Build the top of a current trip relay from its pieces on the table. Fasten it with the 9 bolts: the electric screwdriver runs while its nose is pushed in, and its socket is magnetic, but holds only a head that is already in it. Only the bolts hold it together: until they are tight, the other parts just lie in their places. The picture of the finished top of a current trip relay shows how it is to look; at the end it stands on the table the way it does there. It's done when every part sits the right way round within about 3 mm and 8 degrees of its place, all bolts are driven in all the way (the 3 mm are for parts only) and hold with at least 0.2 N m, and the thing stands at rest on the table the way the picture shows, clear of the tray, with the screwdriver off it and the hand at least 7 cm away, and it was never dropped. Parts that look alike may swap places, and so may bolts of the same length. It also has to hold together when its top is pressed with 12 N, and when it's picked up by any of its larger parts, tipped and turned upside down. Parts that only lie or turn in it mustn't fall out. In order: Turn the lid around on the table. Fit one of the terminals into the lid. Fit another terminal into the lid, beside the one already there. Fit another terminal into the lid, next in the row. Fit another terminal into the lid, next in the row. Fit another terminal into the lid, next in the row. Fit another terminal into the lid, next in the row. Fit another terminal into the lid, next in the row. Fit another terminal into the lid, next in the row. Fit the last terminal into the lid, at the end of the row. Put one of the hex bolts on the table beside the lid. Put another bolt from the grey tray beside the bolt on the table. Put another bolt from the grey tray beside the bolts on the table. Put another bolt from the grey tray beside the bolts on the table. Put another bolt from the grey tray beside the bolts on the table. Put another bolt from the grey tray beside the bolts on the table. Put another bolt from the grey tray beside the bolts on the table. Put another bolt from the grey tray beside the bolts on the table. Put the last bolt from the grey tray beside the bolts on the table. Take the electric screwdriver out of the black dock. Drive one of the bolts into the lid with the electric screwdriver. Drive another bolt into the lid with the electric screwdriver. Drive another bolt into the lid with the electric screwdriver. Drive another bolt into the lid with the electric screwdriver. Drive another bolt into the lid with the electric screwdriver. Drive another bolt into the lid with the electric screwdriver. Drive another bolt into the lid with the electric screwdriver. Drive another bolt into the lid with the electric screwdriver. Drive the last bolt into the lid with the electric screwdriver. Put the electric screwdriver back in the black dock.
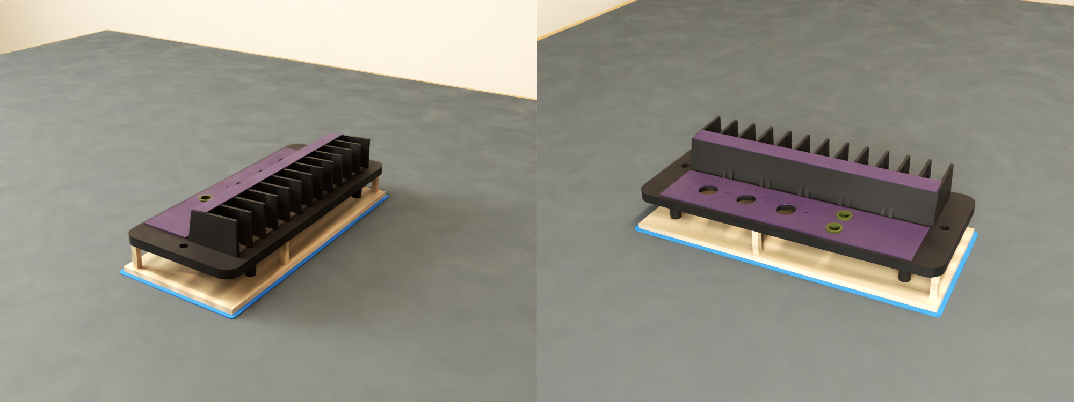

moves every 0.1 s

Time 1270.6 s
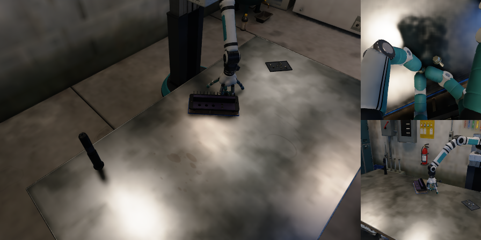C549 R565741512501600504492504400011t500487631i603466637m509511632r491511632l396466636e551611584

Rt500494502i508498494m502504501r498505501l492498494
Rt500496501m502504501r498504501l492497493
Ri506498495m502503500
Rl498499498
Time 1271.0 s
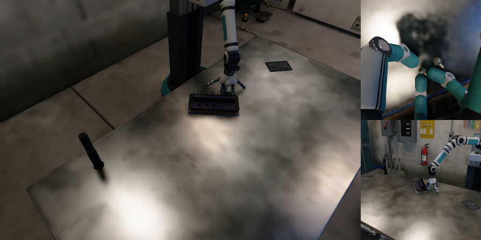C549 R565742512500600504493504400019t500482633i610465632m510514632r490514632l388464630e552611584

Rr499502501
hold
Rm500500501r498502501
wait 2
Rm500499500
R500499501
R500498501
R500495501
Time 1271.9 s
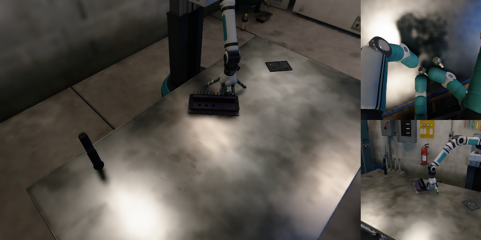C549 R565741512500600504492504400021t500482633i613463629m511515633r489515633l387463629e552611584

R501491502r501500500
R503486504
R507483507
R515483512500492500500r500499500
